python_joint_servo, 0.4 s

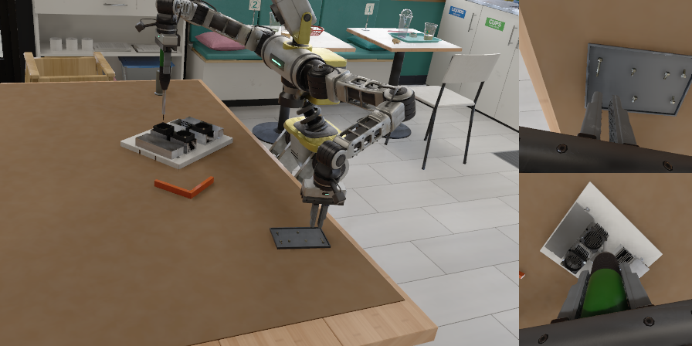R joints 110 22 -89 79 -74 102 -122, 480 -88 272, 1 0 -100, 0 -100 0, 37. L joints 72 111 -92 95 -82 72 55, 223 592 43, 1 -6 -100, 95 -30 3, 10. Torso joints 322. Base. Camera 946 1704 818, -39 -81 -44, -92 38 11
right.servo_j([1.922, 0.387, -1.546, 1.371, -1.287, 1.784, -2.125])
right.gripper.move(0.037)
left.servo_j([1.265, 1.937, -1.605, 1.665, -1.429, 1.251, 0.952])
left.gripper.move(0.010)
torso.move(0.322)
base.move(0.000, 0.000, 0.000)

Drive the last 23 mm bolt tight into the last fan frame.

right.servo_j([1.924, 0.386, -1.545, 1.368, -1.285, 1.787, -2.125])
right.gripper.move(0.000)
left.servo_j([1.244, 1.946, -1.600, 1.654, -1.473, 1.225, 1.043])
